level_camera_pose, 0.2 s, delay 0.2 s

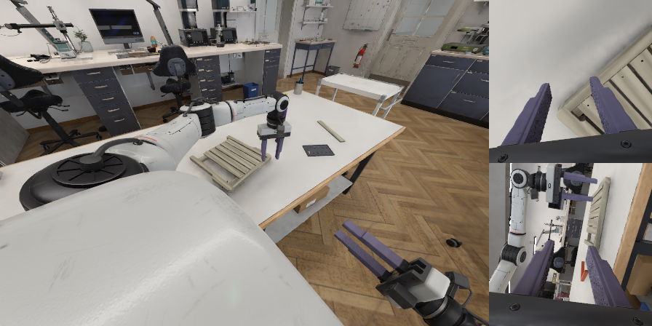R 265 421 201, -57 0 82, 0 100 0, 46. L 120 484 580, 0 100 0, -98 0 -21, 56. Base. Head 55 42. Camera 1321, 0 67 74, 100 0 0
R566605300443500582500600500046 L530621395500600500402500479056 B500500500 E500500

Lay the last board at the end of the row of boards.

R567605300443500582500600500046 L531621395500600500402500479056 B559500499
